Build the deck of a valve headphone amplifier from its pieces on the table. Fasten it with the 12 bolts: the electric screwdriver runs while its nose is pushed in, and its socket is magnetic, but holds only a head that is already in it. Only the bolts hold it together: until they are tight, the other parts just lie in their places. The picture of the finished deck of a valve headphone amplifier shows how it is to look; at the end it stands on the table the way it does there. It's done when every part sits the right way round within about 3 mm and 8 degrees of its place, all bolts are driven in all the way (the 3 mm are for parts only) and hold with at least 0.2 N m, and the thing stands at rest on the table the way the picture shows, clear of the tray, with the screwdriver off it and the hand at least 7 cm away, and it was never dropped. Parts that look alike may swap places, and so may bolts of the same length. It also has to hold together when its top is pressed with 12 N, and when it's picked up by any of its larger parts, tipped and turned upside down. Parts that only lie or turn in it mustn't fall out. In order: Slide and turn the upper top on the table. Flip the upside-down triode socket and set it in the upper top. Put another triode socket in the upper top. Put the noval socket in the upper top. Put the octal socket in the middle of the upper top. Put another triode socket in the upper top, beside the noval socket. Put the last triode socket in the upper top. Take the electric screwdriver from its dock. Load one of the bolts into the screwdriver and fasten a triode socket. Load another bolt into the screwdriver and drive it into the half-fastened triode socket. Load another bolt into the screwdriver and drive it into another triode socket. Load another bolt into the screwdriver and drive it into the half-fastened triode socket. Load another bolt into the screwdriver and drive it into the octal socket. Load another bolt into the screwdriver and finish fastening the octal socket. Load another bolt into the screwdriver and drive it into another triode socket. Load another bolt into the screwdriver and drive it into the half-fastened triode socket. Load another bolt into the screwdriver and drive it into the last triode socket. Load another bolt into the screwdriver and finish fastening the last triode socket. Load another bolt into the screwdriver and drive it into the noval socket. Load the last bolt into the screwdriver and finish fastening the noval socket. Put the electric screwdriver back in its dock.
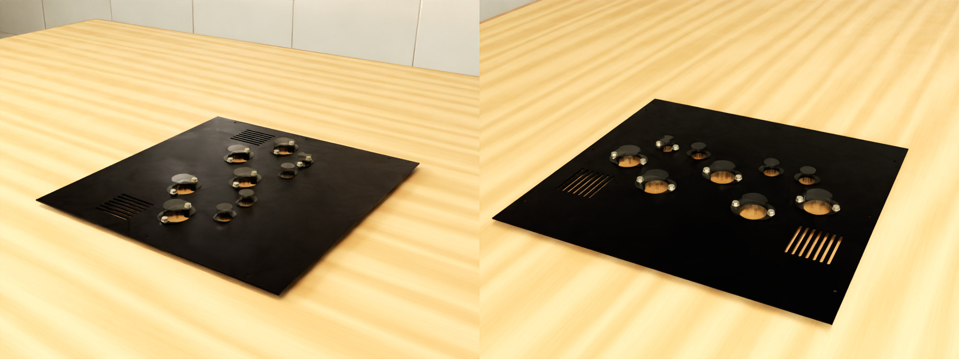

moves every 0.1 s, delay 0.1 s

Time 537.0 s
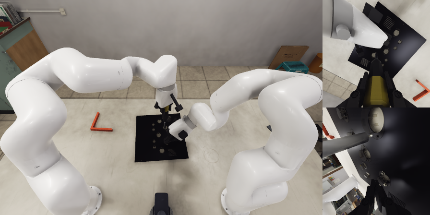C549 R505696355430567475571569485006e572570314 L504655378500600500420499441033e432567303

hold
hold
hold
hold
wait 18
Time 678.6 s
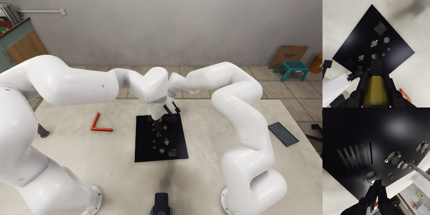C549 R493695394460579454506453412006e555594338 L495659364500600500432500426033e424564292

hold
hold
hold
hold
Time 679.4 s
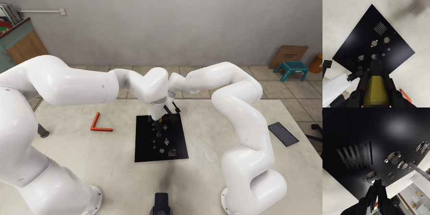C549 R493695394460579454506453412006e555594338 L495660364500600500432500426033e424564292

hold
hold
hold
L500506500
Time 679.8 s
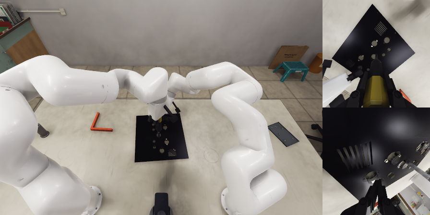C549 R493695394460579454506453412006e555594338 L495660364500600500433500426033e424564292

hold
hold
L499506499
hold
hold
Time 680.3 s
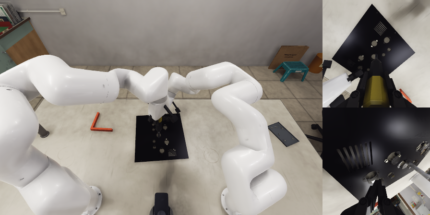C549 R493695394460579454506453412006e555594338 L495660364500600500432500426033e424564292

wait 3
L499505499
L499501499
L500497499
L501495500
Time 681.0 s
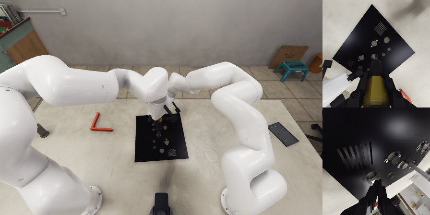C549 R493695394460579454506453412006e555594338 L495659364500600500432500426033e424564292

L501495500
hold
hold
hold
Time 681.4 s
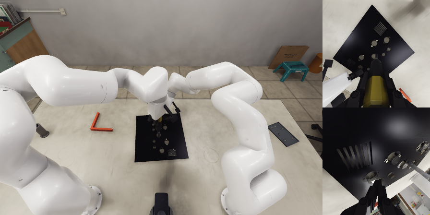C549 R493695394460579454506453412006e555594338 L495658364500600501432500426033e424564291

hold
L500499500
hold
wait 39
R501504494 L500496500
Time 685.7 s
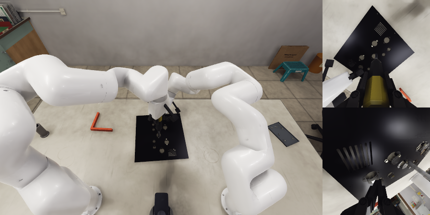C549 R493695394460579454506453412006e555594338 L495658364500600500432500426033e424564291

R501498494 L500491501
R505491494499499500500 L501486501
R510485496501498500500 L504485501
R522482499504495501500 L510486500
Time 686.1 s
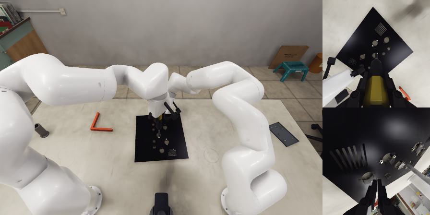C549 R494693392461579453507452413007e556593337 L495654364500600500432500426033e423564290

R536484496506491501500 L517485500500501500500
R549488494507489500500 L520485500
R552488493507489500500 L520486500
R556491493507488500500 L519486500500501500500
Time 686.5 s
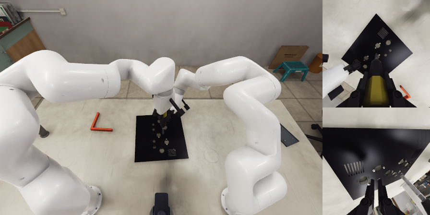C549 R509687391465583456518460410007e561585331 L501649364500600500432500427033e425564292

R561493493508488500500 L517487500
R561495493508488500500 L513488501
R559498492507489500500 L511488501
R559501492507489499500 L513487501500501500500
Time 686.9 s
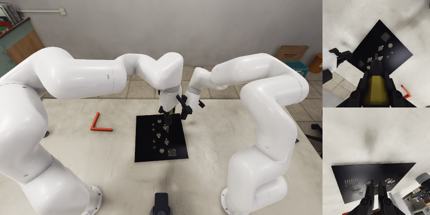C549 R533684388472587460533470411007e568576324 L508644364500600500431500427033e428565295

R557502495507489499500 L513488501
R555502496507489499500 L515488500500501500500
R556504495506490499500 L516487500
R557504494507490499500 L518487500500501500500
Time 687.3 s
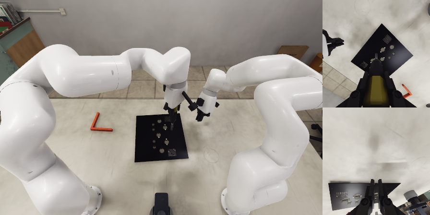C549 R557685385478591465546478414007e574572318 L513639365500600500430500428033e431566297

R557504493507490499500 L518486501
R555504492507490499500 L519485500
R555505492507489499500 L521485499500501499500
R554505491507489499500 L519487499
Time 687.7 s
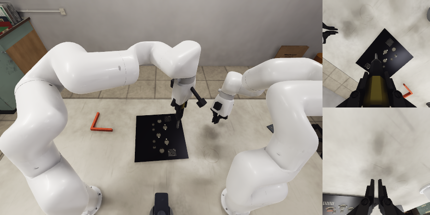C549 R580687382483594471558486420007e579569313 L521634365500600500430500429033e435567301

R556505491508490499500 L514489502
R558502492508490499500 L508491502
R558499494508490499500 L504495501
R556497495508490499500
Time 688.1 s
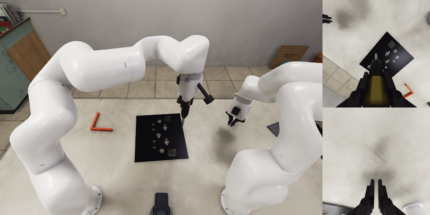C549 R603689379487597479570494428007e583568309 L526630365500600500429500429033e439569304

R557497494509490498500
R555498493509489497500
R555497491509489497500
R558496490509490497500
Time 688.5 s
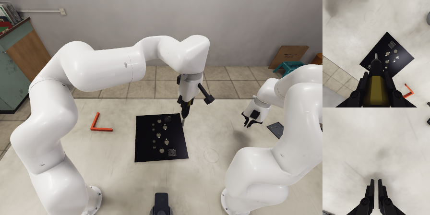C549 R625688377492599490580500440007e587567307 L526630365500600500429500429033e439570304

R557496490509490496500
R558496490508490495500
R559495489508490495500
R556495490508490495500
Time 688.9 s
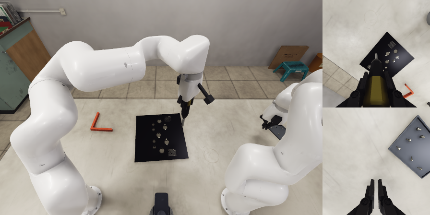C549 R649686373498600501587502452007e591567305 L526630365500600500429500429033e439569304

R555497489508490495500
R545502491507492495500
R533508493505495496500
R517509497503497497500
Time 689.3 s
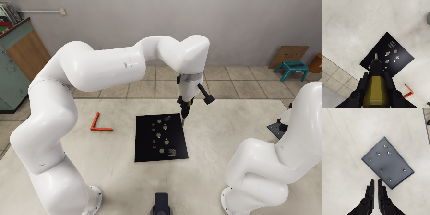C549 R670686369503599511593501463007e597569307 L526630365501600500429500429033e439569304

hold
hold
R499500500500500500500
R500500500
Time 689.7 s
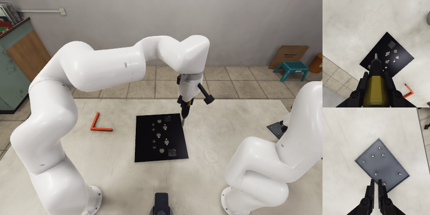C549 R672688368505599513594500465007e599570309 L526630365500600500429500429033e439570304

hold
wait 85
R501504503
R502510508
R503516511500499500500
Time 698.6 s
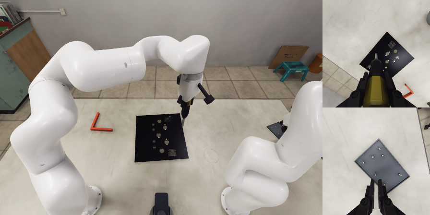C549 R673688369505599513594500465007e599570309 L526630365500600500429500429033e439569304

R505518513
R504518509
R501516505
R501512500
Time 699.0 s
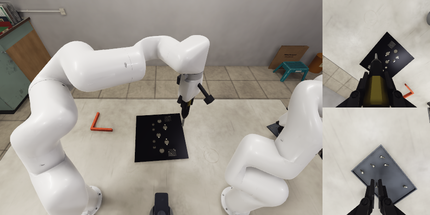C549 R674696373504599513594500466007e602574316 L526630365500600500429500429033e439569304

R500509501
R499506501
R500503499500500500500
hold
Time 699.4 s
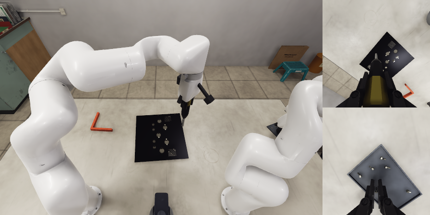C549 R674699373505599513594500466007e604576318 L526630365500600500429500429033e439569304

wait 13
R500501500
R501502500
hold
hold
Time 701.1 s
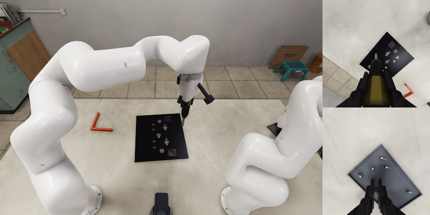C549 R674700373505599513594500466007e604576318 L526630365500600500429500429033e439569304

R500500501
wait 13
R500500500500500500495
hold
hold
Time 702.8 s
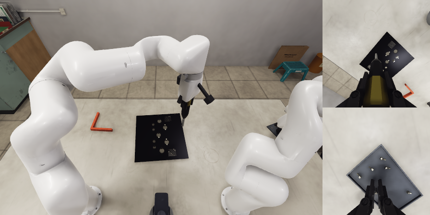C549 R674700373505599513594500466007e604576318 L526630365500600500429500429033e439570304

R500500500500500500495
hold
hold
hold
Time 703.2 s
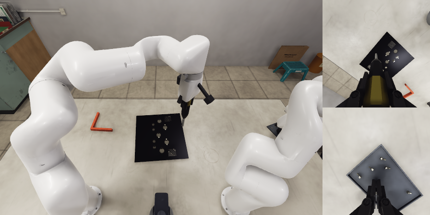C549 R674700373505599513594500466002e604576318 L526630365500600500429500429033e439570304

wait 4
R500495499 L500496500
R500485499 L499492501
R501473500500501502500 L499491501
R500465500498503505500 L499494501
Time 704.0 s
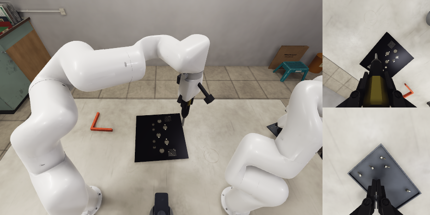C549 R674697373505599513594500466002e603575317 L526629365500600500429500429033e439570304

R490463500497505508500 L500498500
R474465501495507511500
R458475502494508513500
R449484502493508514500
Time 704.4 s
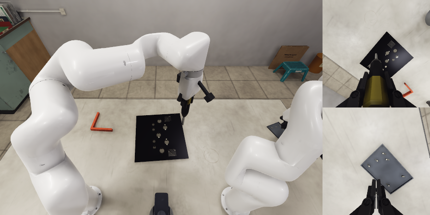C549 R670683373496599510591508460002e599571311 L526628365500600500429500429033e439570304

R446491502493508514500
R444494503493508514500
R443495504492508514500
R445495503491508513500
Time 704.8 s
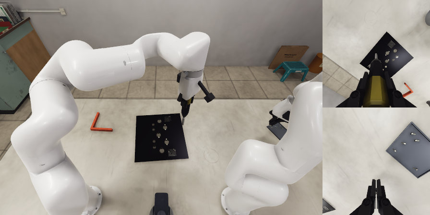C549 R649678374479598502583520448002e595568306 L526628365500600500429500429033e439570304

R444495503491508513500
R444494503491508513500
R442494502491508513500
R442495502490507513500
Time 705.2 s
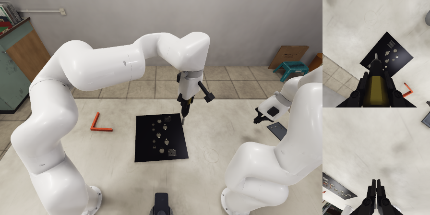C549 R626676375462592495572526436002e592567305 L526628365500600500429500429033e439570304

R441497501490507513500
R442498503490507512500
R443500503489507512500
R444500502489507512500
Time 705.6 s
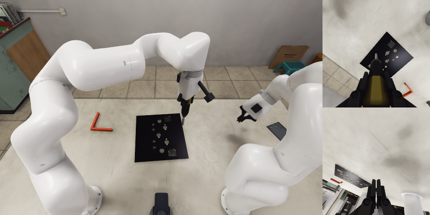C549 R603674376446583487561528426002e590567305 L526628365500600500429500429033e439570304

R443502499488506512500
R448501499489506511500
R447502500488506511500
R448502501488506510500
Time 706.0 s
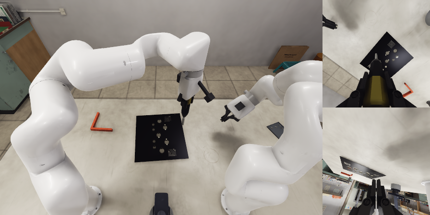C549 R580674376433571480550523416002e588568309 L526628365500600500429500429033e439570304

R446502501488505510500
R445502501488505510500
R445503501488505511500
R446504501487504510500
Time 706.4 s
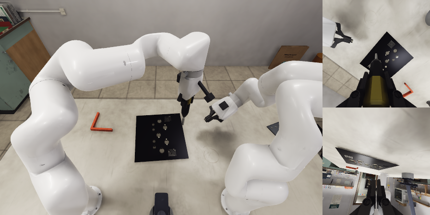C549 R558675376422557474541514410002e586570315 L526628365500600500429500429033e439570304

R449504500487504510500
R451502497488503509500
R461501494492503507500
R470500493496501503500
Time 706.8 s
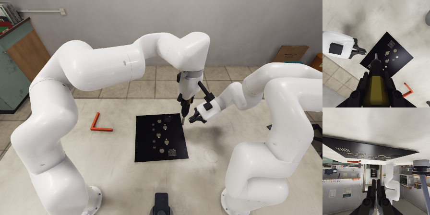C549 R537676376414540469535502406002e584574322 L526628365500600500429500429033e439570304

R483500495
R492499498
hold
hold
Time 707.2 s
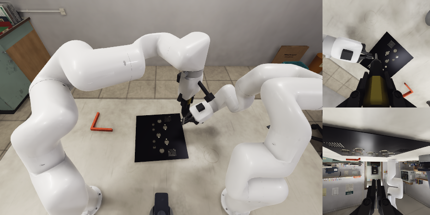C549 R528676374413537468534500406002e582574322 L526628365500600500429500429033e439570304

R501500500
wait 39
R500500499 L500499500500499500500
R500499494 L500499500500495500500
R501499488 L500499500500490500500
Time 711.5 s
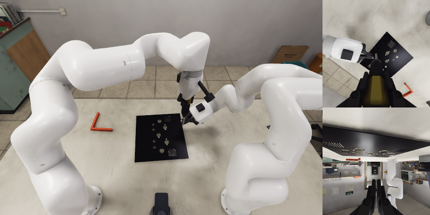C549 R528676374413537468534500406002e582574322 L526628365500600500430500429033e439570304

R502499485 L500498500500487500500
R502500486 L499498501500487500500
R502499490 L500498501500492500500
R501499494
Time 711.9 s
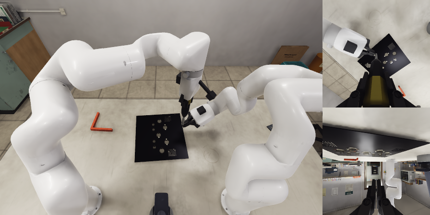C549 R529676369413537468534500406002e582572319 L526628365500600500442500419033e439570304

R501498497
hold
hold
hold
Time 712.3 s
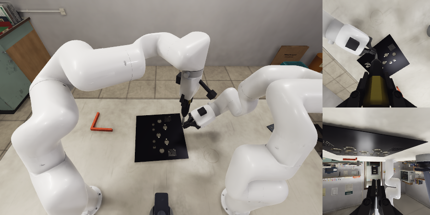C549 R529675367413537468534500406002e582571317 L526628366500600500444500417033e439570304

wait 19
R500499499
hold
hold
hold
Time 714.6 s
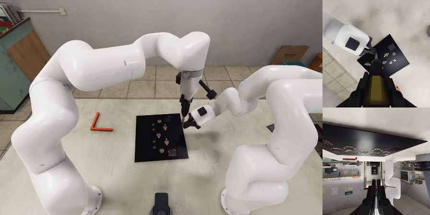C549 R529675367413537468534500406002e582571317 L526628366500600500444500417033e439570304

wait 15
R501498500
R501496500
R500496501
hold
hold
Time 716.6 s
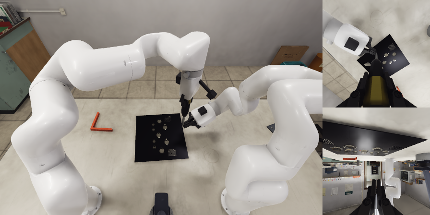C549 R529674367413537468534500406002e582571316 L526628366500600500444500417033e439570304

hold
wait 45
R500501500500500500514
hold
R502501500
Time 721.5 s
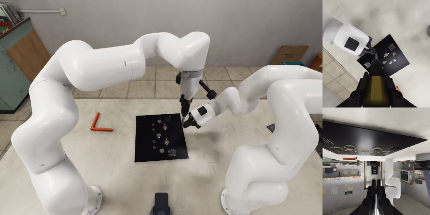C549 R529674367413537468534500406007e582571317 L526628366500600500444500417033e439570304

R507503502500500500496
R510504505502499500500 L498499500
R508505508505498500500 L494501501
R497504512510494500500 L487504502
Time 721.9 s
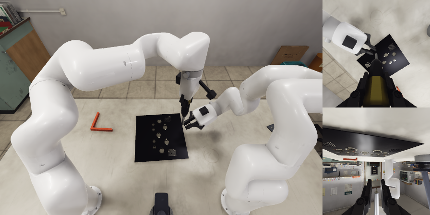C549 R532675368413538468535502406015e582572318 L526628365500600500444500417033e439570304

R484507516517490500500 L479510504
R471508518523486500500 L474516505
R466510519527484501500 L471519506
R466511520527484501500 L471519508
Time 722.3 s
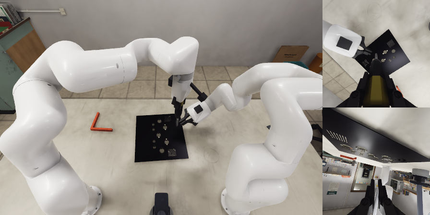C549 R525678375418546466549525416007e580573321 L517633367500600500444500417033e434567301

R464513519528484501500 L471519508
R462514518528484501500 L470519508
R464514518527484501500 L471516507
R463514519528484501500 L471515507
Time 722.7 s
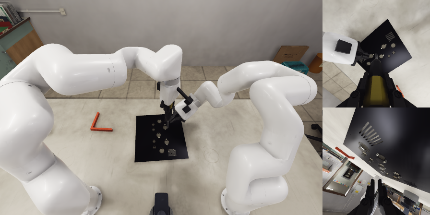C549 R510684382425557467564553445007e575576325 L505641370501600500444500417033e429565297

R465514519526485501500 L473514507
R472515515522488501500 L478514506
R481515510515492501500 L483513504
R489514506509496500500 L491512501
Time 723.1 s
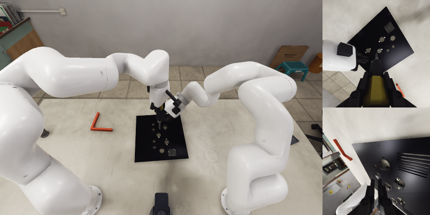C549 R497690389430565473571568480007e570581330 L495648373501600500444500417033e426564295

R496510503504499500500 L497510499
R499506501 L499509500
R501505500 L500509500
R501506499 L501505501
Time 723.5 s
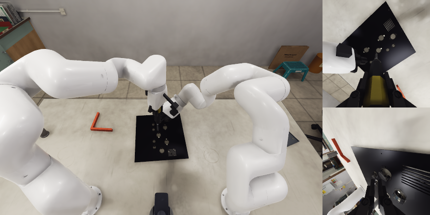C549 R495694390430567474571569485007e568583332 L493653373500600500444500417033e425564295

R501504500 L501503500
R501505500 L500502499
R501507500
R501508500
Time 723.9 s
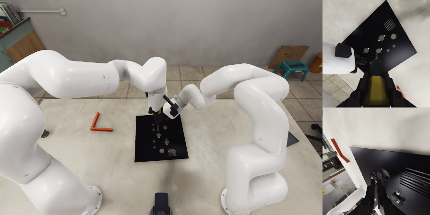C549 R496695390430567475571569485006e568583332 L493655373500600500444500417033e426564295

R500509500
R500509499
hold
hold
